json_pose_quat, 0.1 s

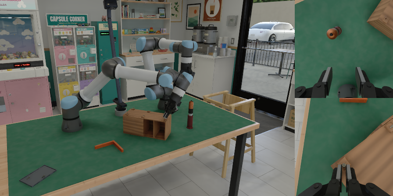R 541 83 176, -6 -52 -85, -100 -1 7, 6. L 431 319 331, 0 -1 -100, -34 -94 0, 40. Camera 1676 -737 758, -81 48 -32, 51 86 0
{"right": {"position": [0.541, 0.083, 0.176], "rotation": [0.214, 0.690, -0.671, 0.166], "gripper": 0.006}, "left": {"position": [0.431, 0.319, 0.331], "rotation": [0.002, 0.985, -0.172, 0.001], "gripper": 0.040}}

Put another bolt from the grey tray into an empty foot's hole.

{"right": {"position": [0.541, 0.083, 0.175], "rotation": [0.213, 0.690, -0.672, 0.166], "gripper": 0.004}}
